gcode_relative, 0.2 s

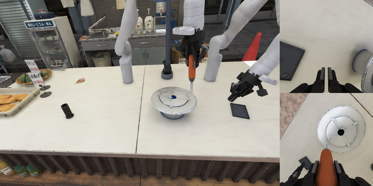R 446 62 319, -1 12 -99, -76 -65 -7, 32. L 457 291 122, 1 -41 -91, 18 -90 40, 6. Camera 1041 -111 574, -81 -11 -58, -8 99 -8

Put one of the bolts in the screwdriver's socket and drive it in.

T1 G91 G1 X-3.3 Y-2.2 Z-1.6 A-4.0 B-0.5 C8.1 S21.7
T2 G91 G1 X-1.6 Y11.1 Z-5.2 A3.7 B5.3 C13.9 S8.0
